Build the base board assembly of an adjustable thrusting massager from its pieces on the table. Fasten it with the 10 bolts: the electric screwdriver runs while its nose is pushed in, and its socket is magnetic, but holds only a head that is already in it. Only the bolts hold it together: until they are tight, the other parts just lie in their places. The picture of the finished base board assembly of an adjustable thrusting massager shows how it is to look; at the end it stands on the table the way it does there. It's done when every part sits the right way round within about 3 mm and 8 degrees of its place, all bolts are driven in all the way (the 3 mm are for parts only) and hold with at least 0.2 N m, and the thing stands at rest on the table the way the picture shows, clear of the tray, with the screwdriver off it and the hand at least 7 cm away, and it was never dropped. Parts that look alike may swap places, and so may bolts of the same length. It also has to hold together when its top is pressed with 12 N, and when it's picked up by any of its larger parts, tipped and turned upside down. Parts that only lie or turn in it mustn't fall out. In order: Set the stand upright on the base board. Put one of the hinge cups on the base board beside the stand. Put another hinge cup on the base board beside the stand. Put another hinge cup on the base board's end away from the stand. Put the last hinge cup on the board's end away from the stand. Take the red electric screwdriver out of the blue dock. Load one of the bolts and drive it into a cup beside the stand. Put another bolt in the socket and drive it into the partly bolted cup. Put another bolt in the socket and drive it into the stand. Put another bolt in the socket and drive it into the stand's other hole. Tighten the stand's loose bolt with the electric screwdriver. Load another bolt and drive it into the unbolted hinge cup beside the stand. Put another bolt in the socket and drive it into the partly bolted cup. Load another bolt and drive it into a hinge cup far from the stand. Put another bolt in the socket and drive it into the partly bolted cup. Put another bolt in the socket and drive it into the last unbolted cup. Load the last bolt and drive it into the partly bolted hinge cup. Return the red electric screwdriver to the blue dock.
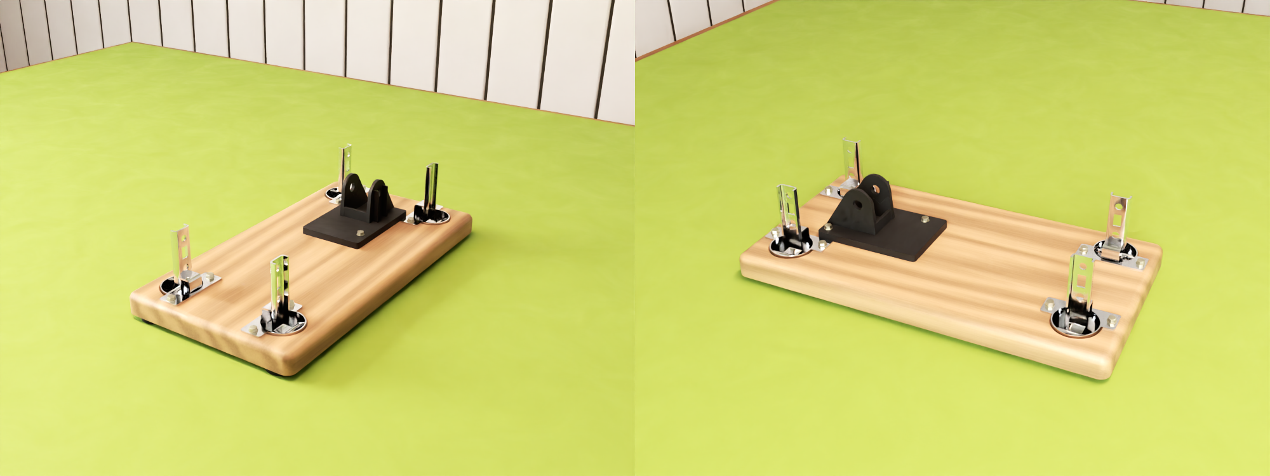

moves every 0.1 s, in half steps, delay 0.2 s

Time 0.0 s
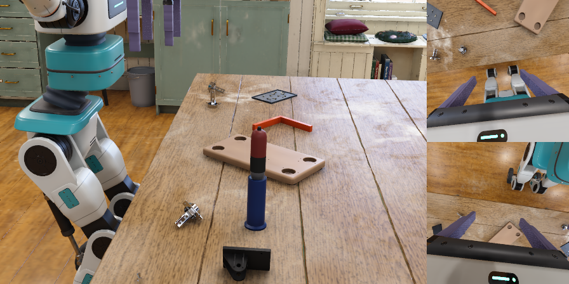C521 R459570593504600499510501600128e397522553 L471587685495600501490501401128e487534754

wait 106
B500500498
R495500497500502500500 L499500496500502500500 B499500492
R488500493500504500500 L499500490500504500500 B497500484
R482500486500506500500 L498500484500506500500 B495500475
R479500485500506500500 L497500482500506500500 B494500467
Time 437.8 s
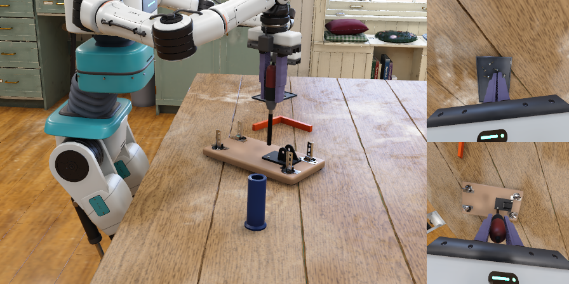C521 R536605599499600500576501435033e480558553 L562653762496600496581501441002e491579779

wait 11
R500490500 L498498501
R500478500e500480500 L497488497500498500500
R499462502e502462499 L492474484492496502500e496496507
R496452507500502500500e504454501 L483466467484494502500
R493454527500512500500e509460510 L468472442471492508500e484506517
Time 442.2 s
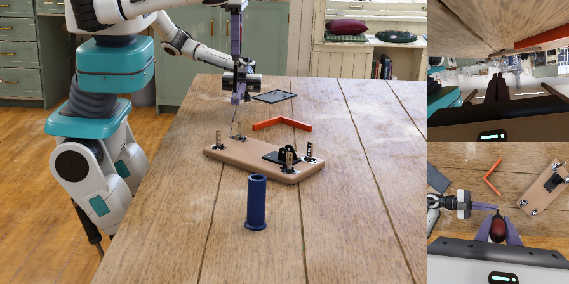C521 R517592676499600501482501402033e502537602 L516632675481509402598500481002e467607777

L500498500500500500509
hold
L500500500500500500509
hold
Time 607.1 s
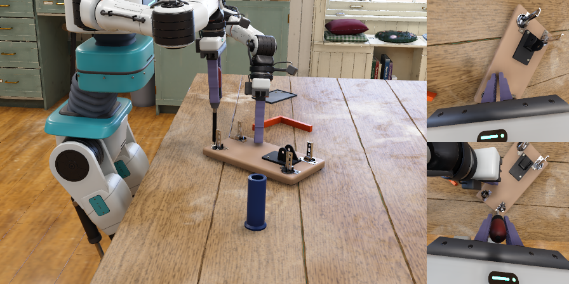C521 R501613626502600501482501402033e480552552 L534648628492595471490470405009e511578718

R500502500
hold
hold
hold
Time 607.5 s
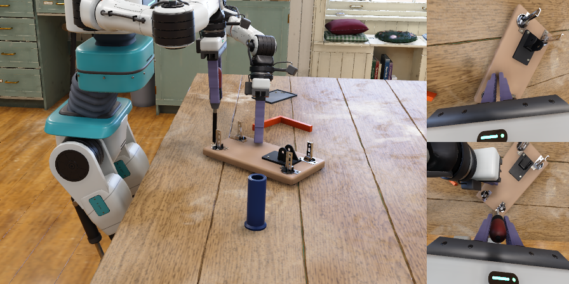C521 R501614626502600500482501402033e480552552 L534648628492595471490470405009e511578718

hold
hold
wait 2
Re503582512
R502500499
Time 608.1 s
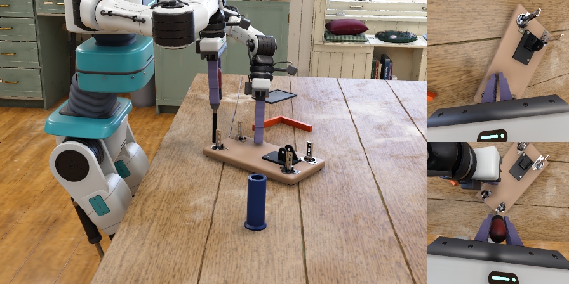C521 R501614626502600500482501402033e480552552 L534648628492595471490470405009e511578718

hold
R501502502
R501504502
R500508500
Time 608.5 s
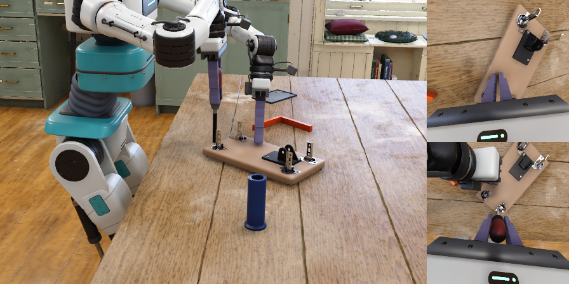C521 R502614626502600500482501402033e480563554 L534648628492595471490470405009e511578718

R500510500
hold
R502508499
hold
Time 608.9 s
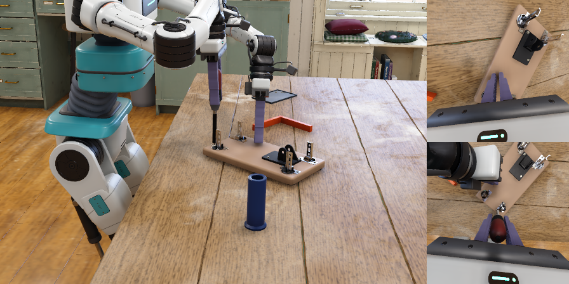C521 R501615626502600500482501402033e480563554 L534648628492595470490470405009e511578718

R502508499
hold
R502508499
hold
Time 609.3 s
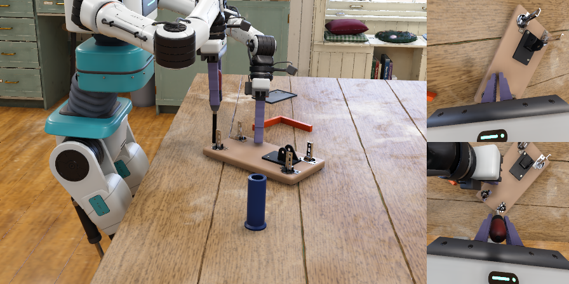C521 R501615626502600500482500402033e480564554 L534648628492595470490470405009e511578718

R502508499
hold
R502508499
R502510499
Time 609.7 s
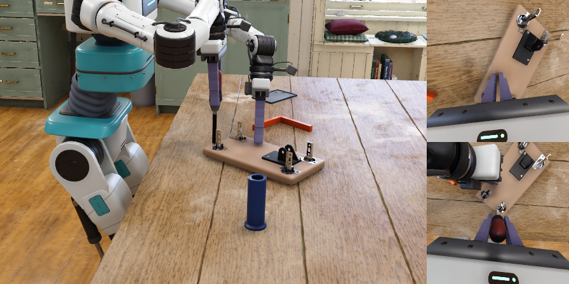C521 R501615626502600500482500402033e480564554 L534648628492595470490470405009e511578718

hold
hold
hold
hold
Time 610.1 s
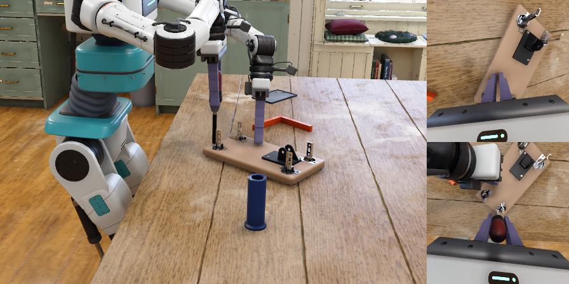C521 R501616626502600500482500402033e480564554 L534648628492595470490470405009e511578718

R502508499
hold
R502510499
hold
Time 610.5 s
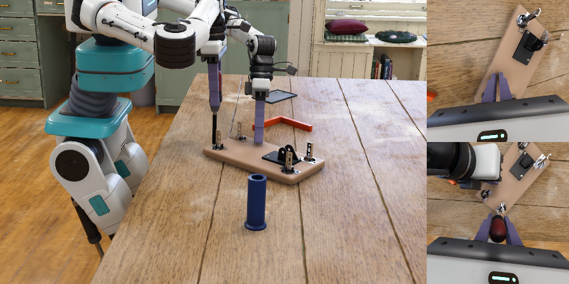C521 R501616626502600500482500402033e480564554 L534648628492595470490470405009e511578718

hold
hold
hold
hold
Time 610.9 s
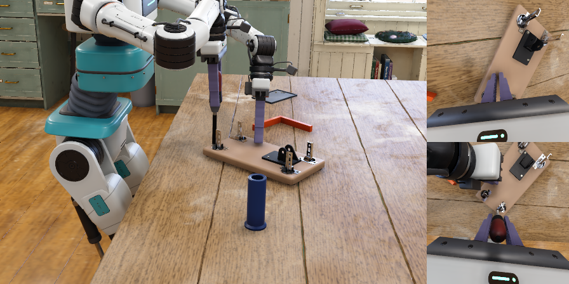C521 R501616626502600500482500402033e480564554 L534648628492595470490470405009e511578718

hold
R502510499
hold
hold
